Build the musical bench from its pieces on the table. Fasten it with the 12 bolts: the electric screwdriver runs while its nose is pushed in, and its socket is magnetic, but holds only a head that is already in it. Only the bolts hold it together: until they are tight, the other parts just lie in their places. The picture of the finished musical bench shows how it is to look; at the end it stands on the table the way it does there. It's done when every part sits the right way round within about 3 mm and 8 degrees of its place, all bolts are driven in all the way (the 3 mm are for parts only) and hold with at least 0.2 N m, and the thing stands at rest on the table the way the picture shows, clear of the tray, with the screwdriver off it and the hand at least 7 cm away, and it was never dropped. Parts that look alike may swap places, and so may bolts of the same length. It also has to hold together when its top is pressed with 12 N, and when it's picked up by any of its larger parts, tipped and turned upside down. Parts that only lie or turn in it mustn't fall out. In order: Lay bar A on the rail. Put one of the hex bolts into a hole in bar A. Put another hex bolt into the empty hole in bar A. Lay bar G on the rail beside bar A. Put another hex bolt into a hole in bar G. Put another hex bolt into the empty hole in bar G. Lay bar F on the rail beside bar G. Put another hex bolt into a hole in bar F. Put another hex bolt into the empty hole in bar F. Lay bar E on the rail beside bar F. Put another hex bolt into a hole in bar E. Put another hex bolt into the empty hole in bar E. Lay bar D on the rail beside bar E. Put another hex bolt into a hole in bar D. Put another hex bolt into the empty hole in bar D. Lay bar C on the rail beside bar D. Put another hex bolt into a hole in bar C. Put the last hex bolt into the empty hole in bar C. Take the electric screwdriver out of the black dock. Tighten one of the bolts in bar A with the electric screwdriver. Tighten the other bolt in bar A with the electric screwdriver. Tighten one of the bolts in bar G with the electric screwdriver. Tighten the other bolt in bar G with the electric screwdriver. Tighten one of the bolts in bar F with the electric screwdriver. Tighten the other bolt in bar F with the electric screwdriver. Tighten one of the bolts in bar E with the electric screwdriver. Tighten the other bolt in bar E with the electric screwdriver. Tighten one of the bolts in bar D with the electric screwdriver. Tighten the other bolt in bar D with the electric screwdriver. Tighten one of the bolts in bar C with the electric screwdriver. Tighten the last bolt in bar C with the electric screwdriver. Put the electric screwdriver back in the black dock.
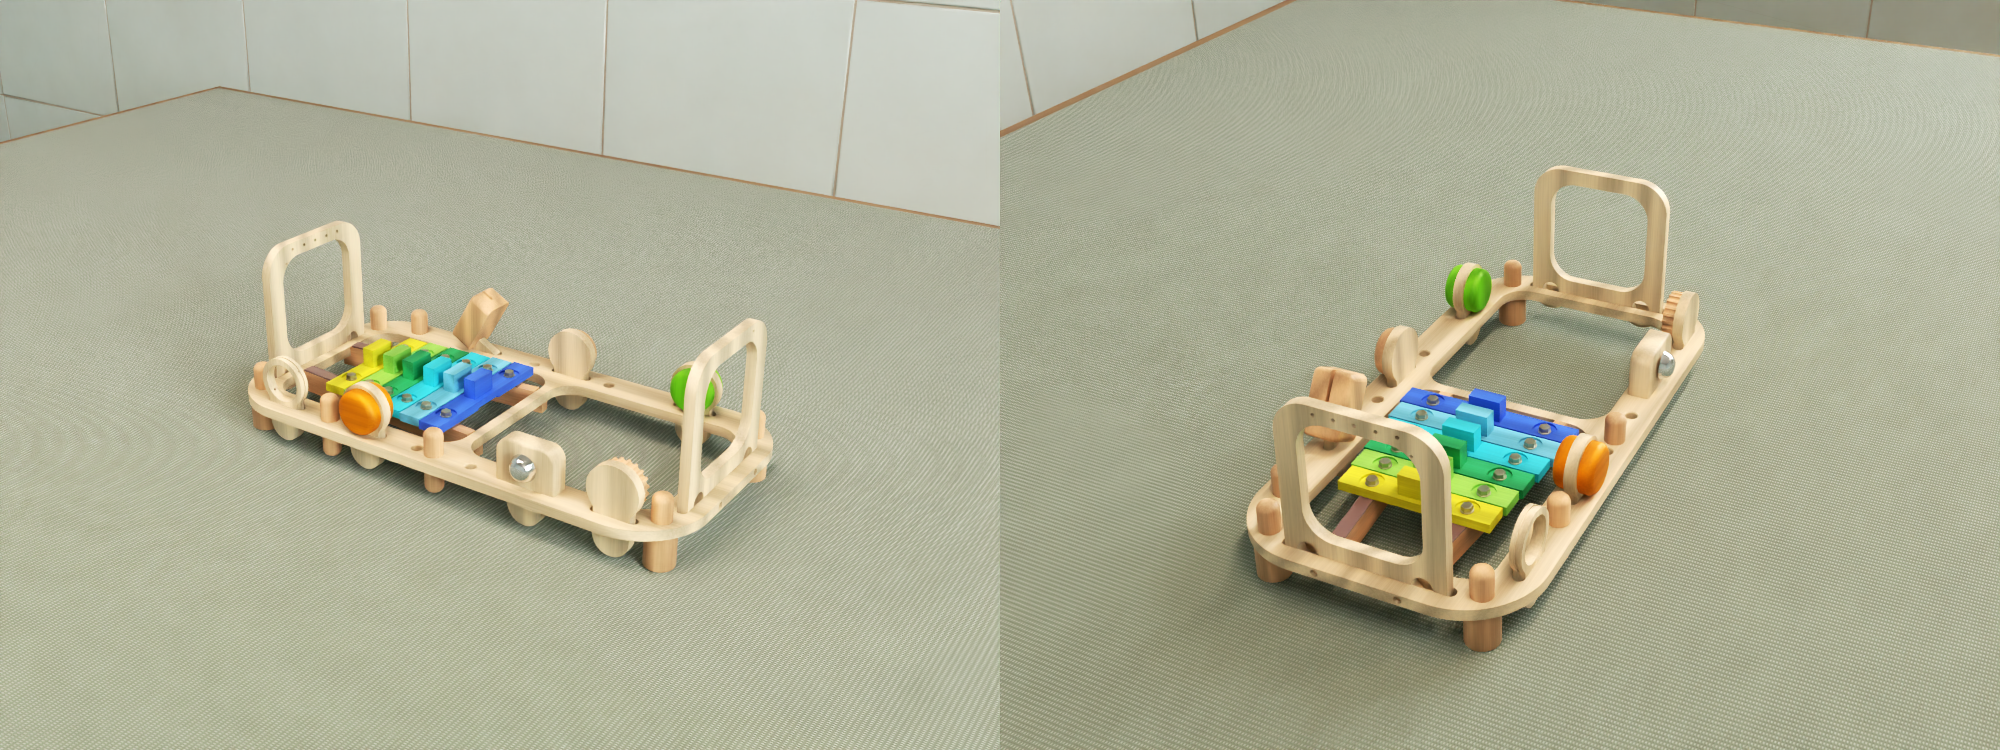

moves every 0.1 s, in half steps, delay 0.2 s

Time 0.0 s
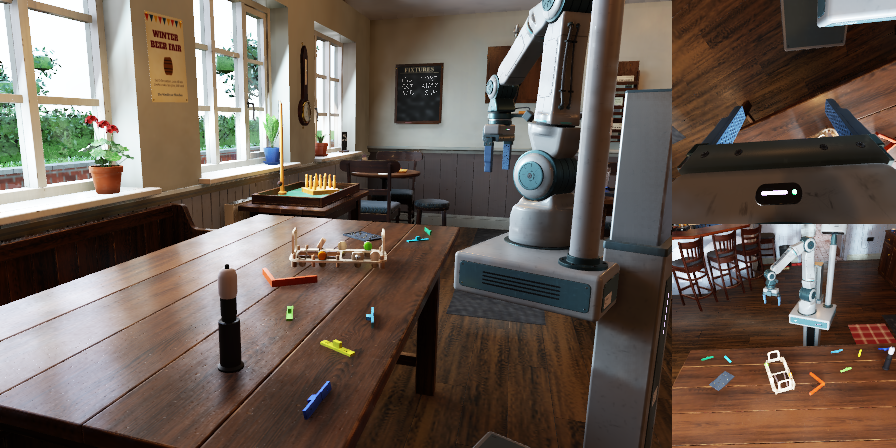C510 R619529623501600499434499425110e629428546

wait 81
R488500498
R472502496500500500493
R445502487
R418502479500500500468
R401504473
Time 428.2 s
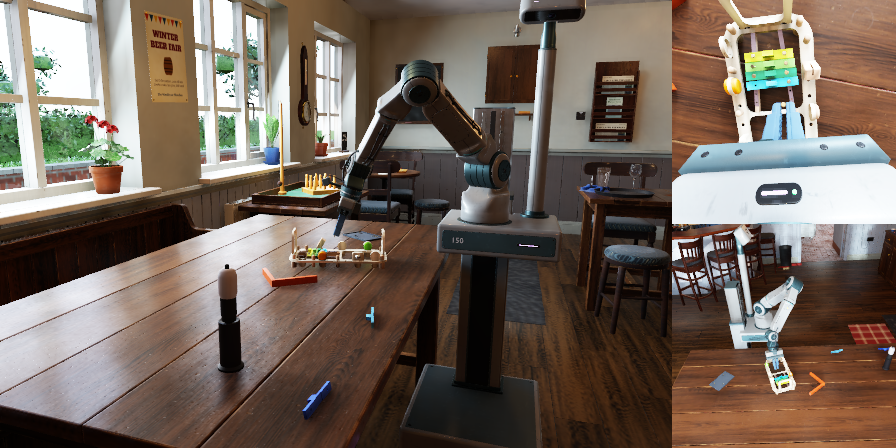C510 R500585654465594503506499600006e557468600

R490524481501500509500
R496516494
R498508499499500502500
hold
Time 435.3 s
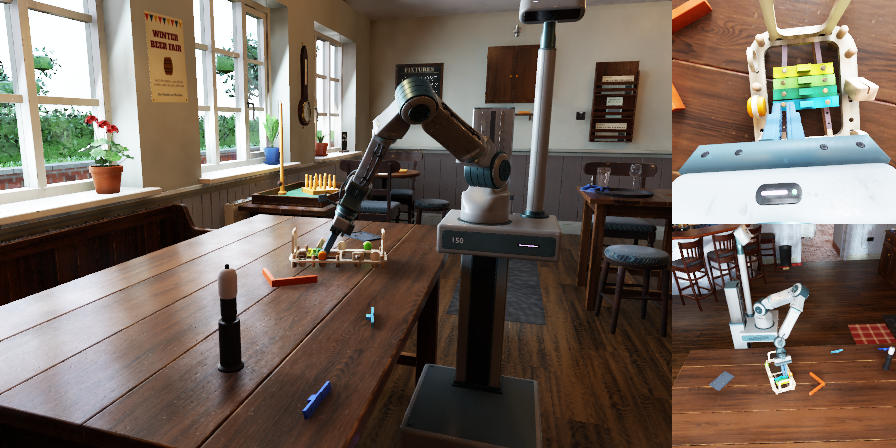C510 R492597644454589503505499600006e554480592

R499502502
R497502501
hold
R500502500
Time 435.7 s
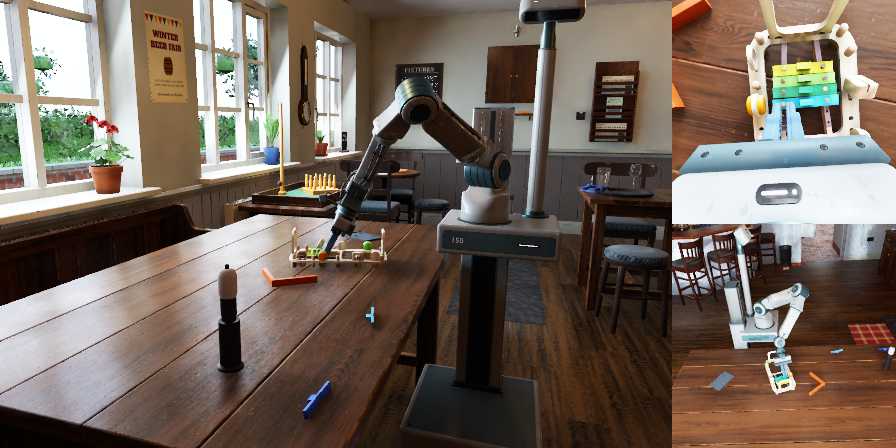C510 R493597644454589503505499600006e553480592

hold
hold
hold
hold
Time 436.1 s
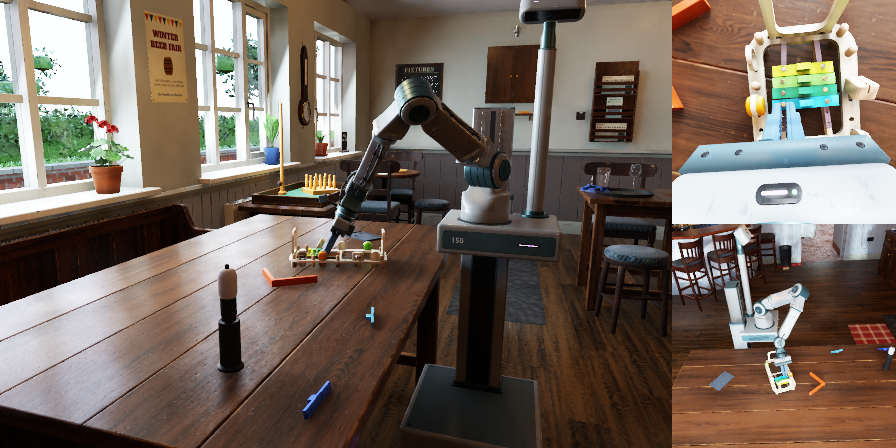C510 R493598644454589503505499600006e553480592

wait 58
R500502500
R503502499500500500505
hold
R500500500
hold
R500496500
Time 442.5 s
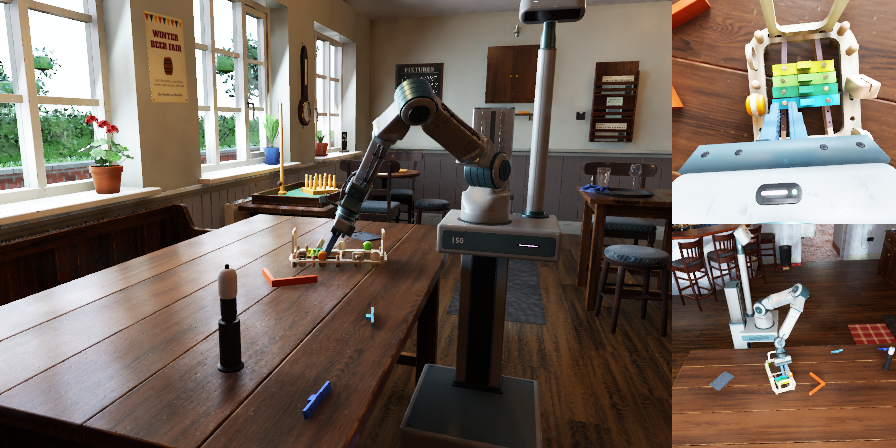C510 R493598644454589503505499600011e553481592

R502482501
R506464496499500497500e521466506
R519446477498500493500
R535436454500500489504
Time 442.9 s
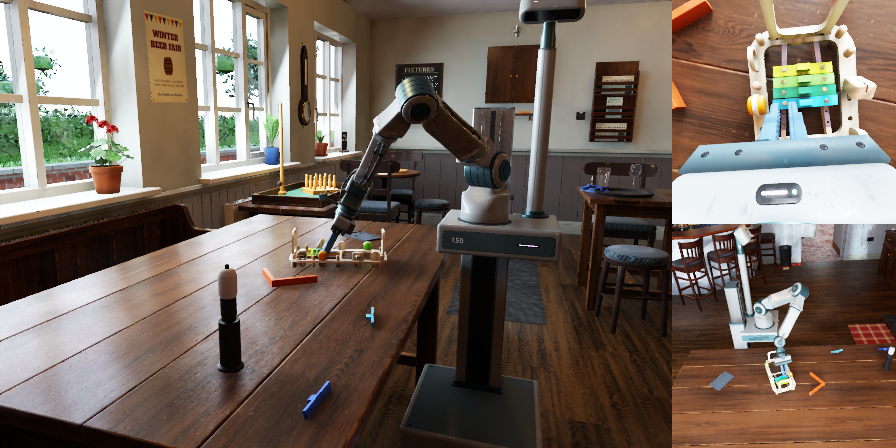C510 R493595644454589503505499600011e554479592

R545438434499502485500
R548450420499502480506e583442491
R546462408500500478500
R548470403499500476505
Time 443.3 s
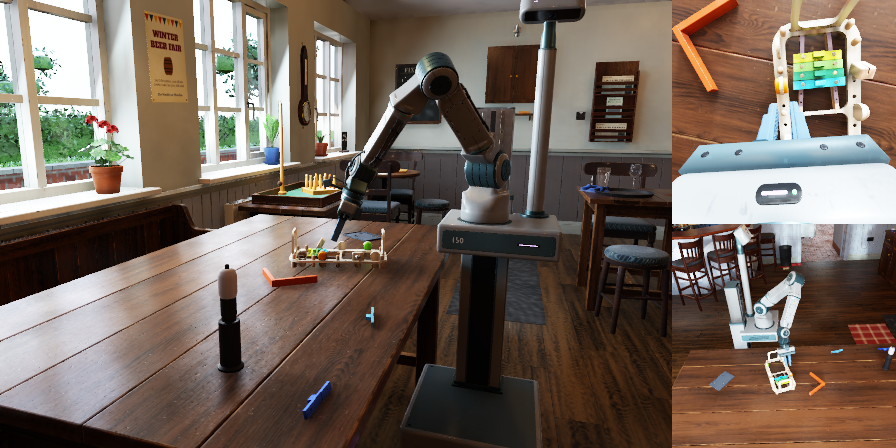C510 R502582631464593502506500600021e571461594

R551474406499502474500
R555480412500502472500
R556488406500500472500
R553492402497500473500
